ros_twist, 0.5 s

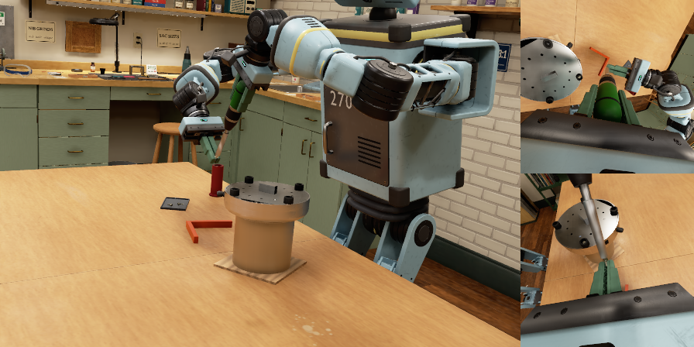R 430 -127 231, -1 77 -63, 100 1 0, 3. L 428 -22 392, 0 -50 -87, 1 -87 50, 35. Base. Camera 1149 1227 572, -52 -82 -24, -85 52 8

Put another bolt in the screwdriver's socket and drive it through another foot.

right_twist: {linear: {x: 0.000, y: 0.010, z: 0.016}, angular: {x: 0.00, y: 0.00, z: 0.00}}
right_gripper: {position: 0.003}
left_twist: {linear: {x: 0.000, y: 0.000, z: 0.000}, angular: {x: 0.00, y: 0.00, z: 0.00}}
left_gripper: {position: 0.025}
cmd_vel: {linear: {x: 0.000, y: 0.000}, angular: {z: 0.000}}
